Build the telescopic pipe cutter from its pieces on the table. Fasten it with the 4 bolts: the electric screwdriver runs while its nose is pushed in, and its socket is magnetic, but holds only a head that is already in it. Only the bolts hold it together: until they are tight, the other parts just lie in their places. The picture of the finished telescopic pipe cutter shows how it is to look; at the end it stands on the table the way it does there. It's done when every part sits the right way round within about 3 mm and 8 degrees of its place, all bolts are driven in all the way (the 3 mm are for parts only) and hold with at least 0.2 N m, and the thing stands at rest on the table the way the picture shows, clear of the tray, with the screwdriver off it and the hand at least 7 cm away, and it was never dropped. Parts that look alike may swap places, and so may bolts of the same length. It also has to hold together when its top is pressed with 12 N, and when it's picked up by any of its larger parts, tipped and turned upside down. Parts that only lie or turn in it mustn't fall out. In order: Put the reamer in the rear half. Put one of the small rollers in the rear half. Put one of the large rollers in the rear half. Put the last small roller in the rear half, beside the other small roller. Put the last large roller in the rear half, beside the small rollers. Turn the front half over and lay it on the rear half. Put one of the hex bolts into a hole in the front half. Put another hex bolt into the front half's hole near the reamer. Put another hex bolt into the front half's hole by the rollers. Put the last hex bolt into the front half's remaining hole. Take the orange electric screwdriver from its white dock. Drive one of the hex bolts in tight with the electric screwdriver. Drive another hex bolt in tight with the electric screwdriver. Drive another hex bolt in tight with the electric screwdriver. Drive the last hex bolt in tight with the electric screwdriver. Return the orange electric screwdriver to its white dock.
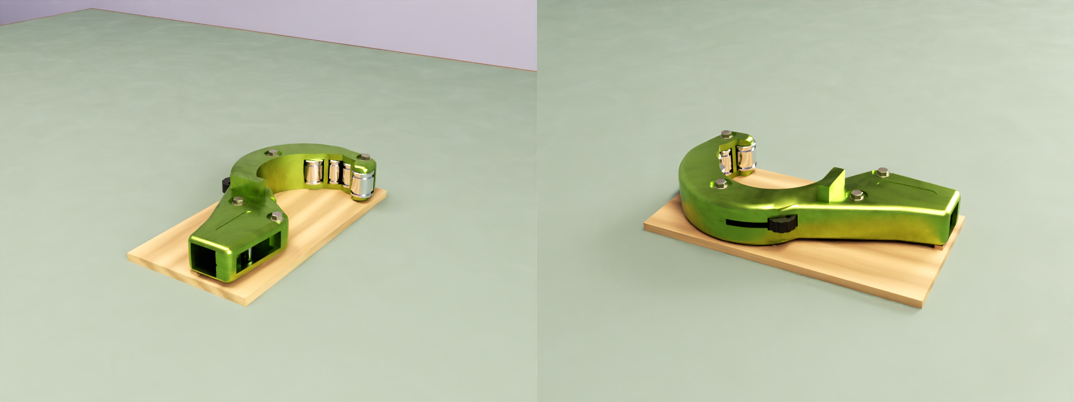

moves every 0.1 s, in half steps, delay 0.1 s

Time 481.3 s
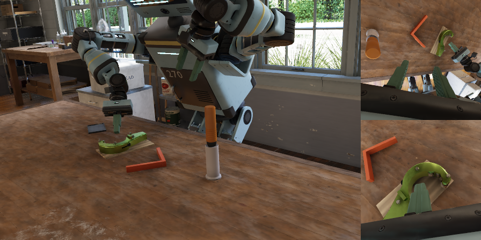C518 R429613574502570428400500497000e388532664 L501551510470590532437456564050e574525538

R482538495490468499500 L558548455457502458500e512492503
R490542499494480500500e491548513 L551564462469500467500
R494518496 L534560473481502484500
L521552486493502491500
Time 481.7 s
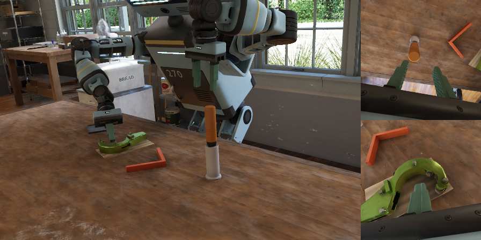C518 R425620573522565427404500471000e384542671 L513560500497600504430495572050e577524539

R500498500 L506522495
hold
R500502500
hold
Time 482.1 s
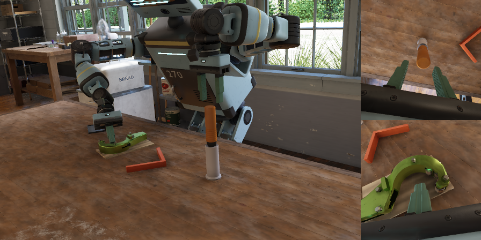C518 R425622573523565427405500470000e384545672 L516568498501600501431500572050e579527539

hold
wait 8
L500502500
hold
hold
